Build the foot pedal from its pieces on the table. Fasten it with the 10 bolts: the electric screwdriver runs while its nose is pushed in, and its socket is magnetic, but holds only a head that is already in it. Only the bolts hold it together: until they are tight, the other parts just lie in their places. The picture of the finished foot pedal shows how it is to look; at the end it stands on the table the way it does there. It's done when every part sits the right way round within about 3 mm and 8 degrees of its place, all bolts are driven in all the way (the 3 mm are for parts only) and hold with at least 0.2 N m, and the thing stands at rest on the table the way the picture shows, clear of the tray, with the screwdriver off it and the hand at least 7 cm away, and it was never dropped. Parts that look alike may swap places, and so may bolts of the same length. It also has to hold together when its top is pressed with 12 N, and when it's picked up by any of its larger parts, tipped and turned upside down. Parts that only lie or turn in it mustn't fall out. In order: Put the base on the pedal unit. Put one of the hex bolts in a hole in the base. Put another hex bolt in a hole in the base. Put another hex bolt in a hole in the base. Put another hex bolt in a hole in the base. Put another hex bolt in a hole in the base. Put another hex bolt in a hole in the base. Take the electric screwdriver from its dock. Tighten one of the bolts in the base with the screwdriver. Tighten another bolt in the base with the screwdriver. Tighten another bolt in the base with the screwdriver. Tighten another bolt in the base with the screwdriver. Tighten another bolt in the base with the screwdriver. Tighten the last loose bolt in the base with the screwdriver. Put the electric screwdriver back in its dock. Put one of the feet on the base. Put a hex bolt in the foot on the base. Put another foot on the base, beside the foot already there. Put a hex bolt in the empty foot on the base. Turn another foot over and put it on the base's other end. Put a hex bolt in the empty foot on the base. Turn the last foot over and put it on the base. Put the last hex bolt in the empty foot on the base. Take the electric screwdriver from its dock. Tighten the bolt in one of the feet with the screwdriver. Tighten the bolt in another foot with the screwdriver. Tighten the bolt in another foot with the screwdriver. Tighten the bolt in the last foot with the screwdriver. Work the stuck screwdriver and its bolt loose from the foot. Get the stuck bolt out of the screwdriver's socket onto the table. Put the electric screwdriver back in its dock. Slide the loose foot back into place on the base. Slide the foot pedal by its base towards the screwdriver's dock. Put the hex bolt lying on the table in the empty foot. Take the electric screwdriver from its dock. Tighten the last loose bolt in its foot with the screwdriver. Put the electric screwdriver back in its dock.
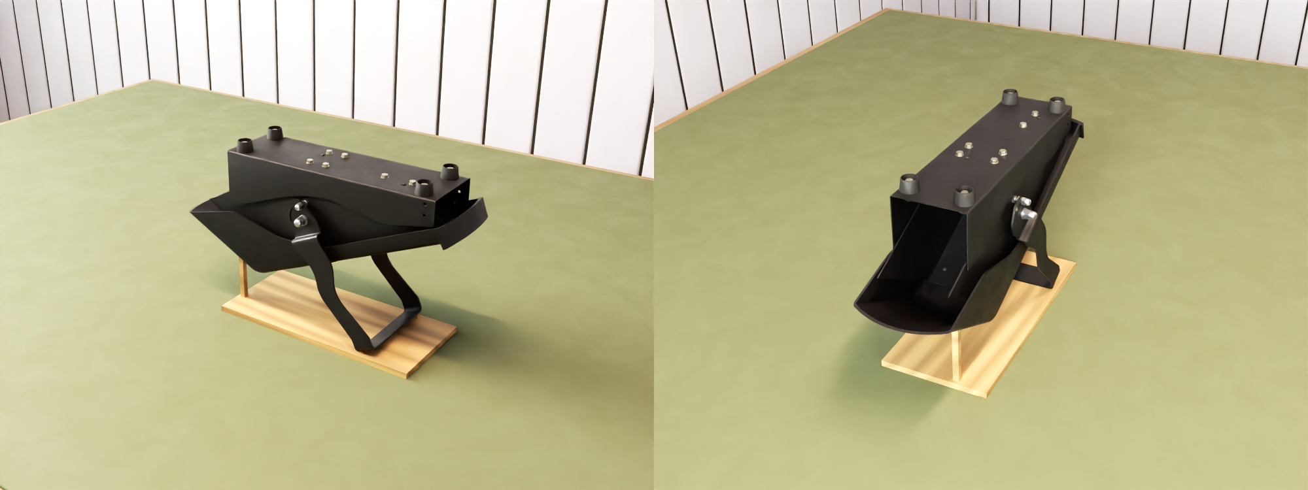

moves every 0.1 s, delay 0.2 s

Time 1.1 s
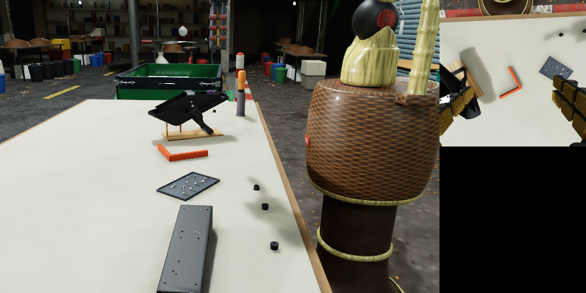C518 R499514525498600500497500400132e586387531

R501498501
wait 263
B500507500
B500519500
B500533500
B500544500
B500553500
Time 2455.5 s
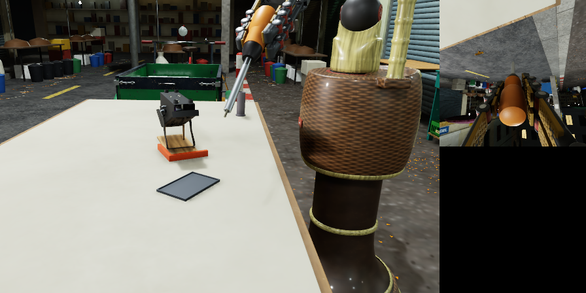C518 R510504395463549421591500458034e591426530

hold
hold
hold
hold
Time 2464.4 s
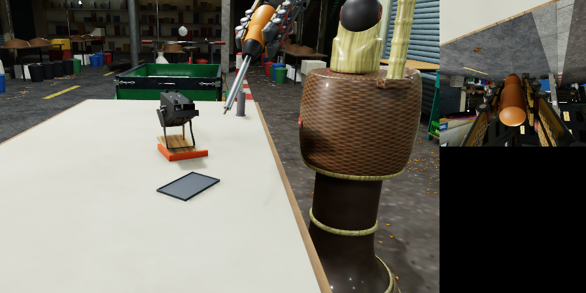C518 R510503394464548420591500459034e592429531

hold
hold
hold
hold
hold
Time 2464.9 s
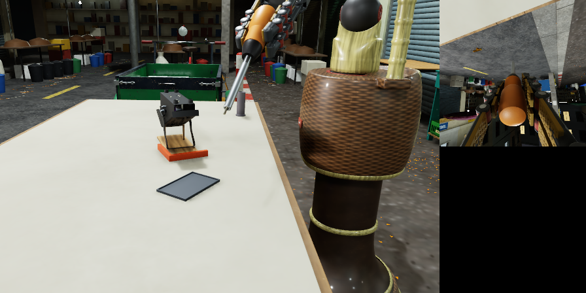C518 R510503394464548420591500459034e592429531

hold
hold
hold
hold
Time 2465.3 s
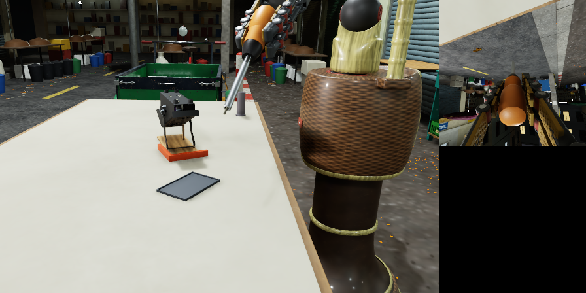C518 R510503394464548420591500459034e592429531

hold
hold
hold
hold
hold
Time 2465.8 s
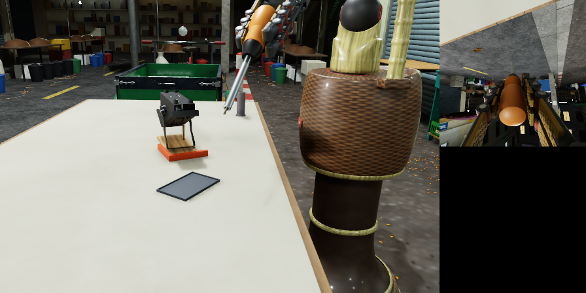C518 R510503394464548420591500459034e592429531

hold
hold
hold
hold
hold
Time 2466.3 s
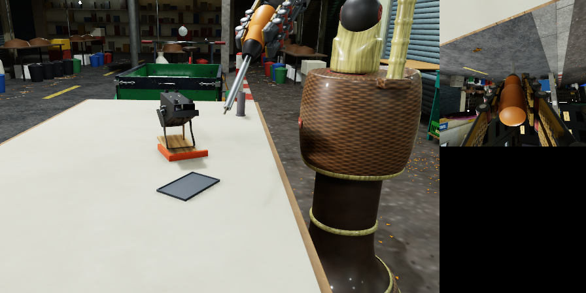C518 R510503394464548420591500459034e592429531

hold
hold
R501497495499499501500
R499496487498497501500
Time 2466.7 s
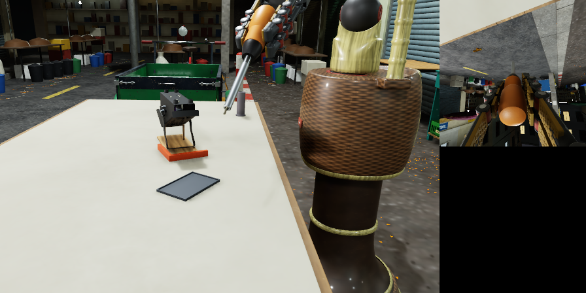C518 R510503394464548420591500459034e592429531

R498497477496496502500e489518482
R496496471495495502500
R496497466495494502500
R494494463494493502500
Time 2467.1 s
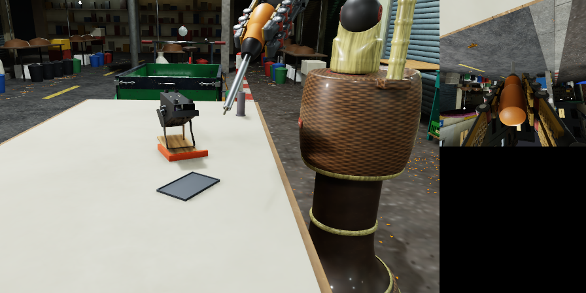C518 R509503387466544417593500462034e590432528

R495495463494493502500e482531472
R496497463493493502500e481529471
R496495463493493502500
R495495463493493502500e479524468
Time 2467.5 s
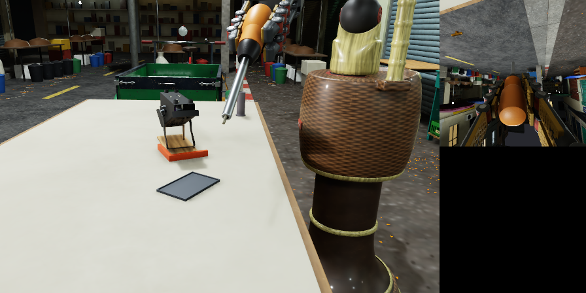C518 R506503372473539412596500471034e584442519

R494494463493493502500e478521466
R494495462493494502500e477519464
R494497463494494502500e476520463
R494497463494493501500e476522463
